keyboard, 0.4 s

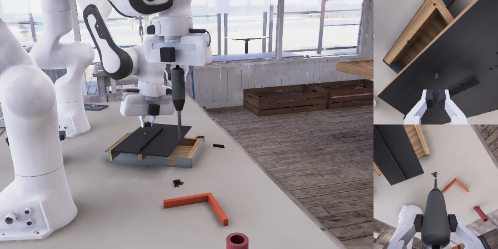R -30 164 934, -1 100 0, 82 0 -57, 38. L -156 373 1175, -16 99 -4, 82 16 55, 8. Camera 486, -1 31 95, 100 4 0

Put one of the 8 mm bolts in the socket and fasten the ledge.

R> x38 L> a6 f2 s3 i1 e16 l8
